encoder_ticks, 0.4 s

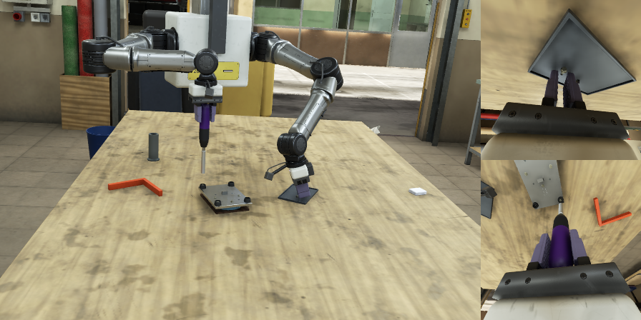R joints 88 43 -88 113 -91 91 -108, 475 -168 265, 0 1 -100, -4 -100 -1, 32. L joints 84 15 -126 74 -100 65 -44, 583 152 23, 10 29 -95, -94 35 1, 13. Torso joints 342. Base. Camera 1943 -690 633, -87 39 -31, 39 92 6
3051,2534,1046,3335,1013,3083,822,32,3003,2220,620,2887,905,2787,1548,13,342,0,0,2048

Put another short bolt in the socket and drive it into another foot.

3052,2534,1046,3335,1013,3084,822,0,2992,2222,632,2881,894,2793,1545,8,342,0,0,2048
